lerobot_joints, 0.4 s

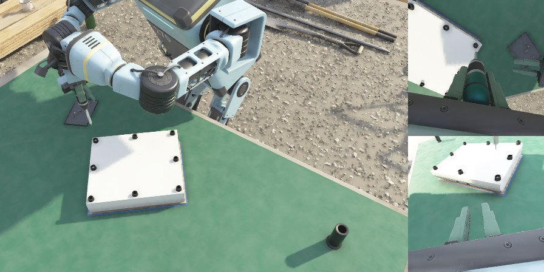R joints 65 55 -63 107 120 -46 107, 428 -116 878, -1 90 -44, 100 2 1, 21. L joints 118 16 -80 90 94 -100 59, 491 31 1050, 0 -1 -100, -27 -96 1, 31. Torso joints 434. Base. Camera 745 915 1819, -43 -49 -76, -76 65 0
{"right_j1.pos": 64.7, "right_j2.pos": 54.9, "right_j3.pos": -62.8, "right_j4.pos": 107.4, "right_j5.pos": 119.9, "right_j6.pos": -45.9, "right_j7.pos": 107.1, "right_grip.pos": 19, "left_j1.pos": 117.6, "left_j2.pos": 16.2, "left_j3.pos": -80.0, "left_j4.pos": 90.2, "left_j5.pos": 94.0, "left_j6.pos": -100.5, "left_j7.pos": 59.3, "left_grip.pos": 28, "t1.pos": 434.0, "forward.pos": 0.0, "left.pos": 0.0, "turn_left.pos": 0.0}

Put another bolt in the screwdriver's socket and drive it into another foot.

{"right_j1.pos": 78.4, "right_j2.pos": 58.3, "right_j3.pos": -75.9, "right_j4.pos": 115.5, "right_j5.pos": 88.4, "right_j6.pos": -58.5, "right_j7.pos": 135.3, "right_grip.pos": 19, "left_j1.pos": 115.2, "left_j2.pos": 24.9, "left_j3.pos": -81.4, "left_j4.pos": 85.0, "left_j5.pos": 90.7, "left_j6.pos": -99.1, "left_j7.pos": 51.3, "left_grip.pos": 0, "t1.pos": 436.2, "forward.pos": 0.0, "left.pos": 0.0, "turn_left.pos": 0.0}
